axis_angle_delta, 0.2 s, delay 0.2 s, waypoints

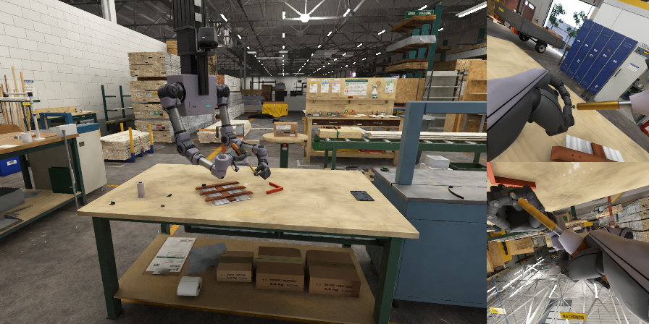R 469 38 1036, 41 77 49, -63 63 -46, 0, tips 35 63 104, 21 37 69, 5 36 69, -11 31 65, -25 29 62. L 530 27 887, -1 -92 -39, -99 6 -10, 0, tips 16 -41 108, 21 -52 109, 5 -44 67, -12 -41 60, -27 -39 54. Base. Camera 1480 -1182 1384, -64 73 -26, 75 66 0

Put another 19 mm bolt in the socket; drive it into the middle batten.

right position: 0.6 -0.6 0.3; rotation: 0.58 0.28 -0.76 9.0; thumb: -0.1 0.3 -0.1; index: 0.0 0.7 -1.1; middle: 0.1 1.0 -1.0; ring: -0.1 0.9 -1.2; little: -0.1 0.9 -1.5
left position: -0.1 -0.1 -0.1; rotation: -0.04 0.23 0.97 15.1; thumb: 0.1 -0.3 -0.2; index: 0.0 0.4 -0.2; middle: 0.0 0.0 0.0; ring: 0.0 0.1 0.1; little: 0.0 0.1 0.1
base: 0.0 0.0 0.0
